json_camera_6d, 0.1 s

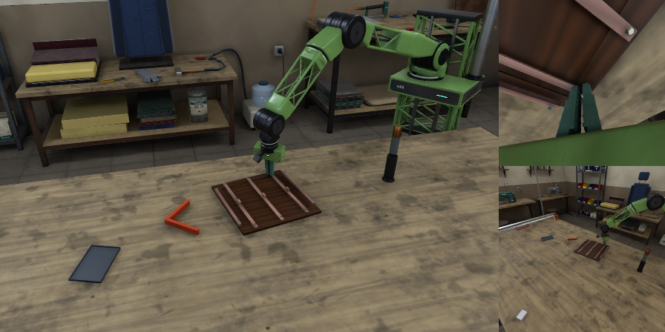R 83 35 1662, 5 80 60, -93 -19 32, 6. Base. Camera 874, -1 -87 -50
{"arm": {"position": [0.083, 0.035, 1.662], "rotation": [-0.368, 0.571, -0.733, -0.928, -0.185, 0.322], "gripper": 0.006}, "base": [0.000, 0.000, 0.000]}

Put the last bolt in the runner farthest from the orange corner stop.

{"arm": {"position": [0.083, 0.034, 1.661], "rotation": [-0.414, 0.560, -0.717, -0.909, -0.209, 0.361], "gripper": 0.000}, "base": [0.000, 0.000, 0.000]}
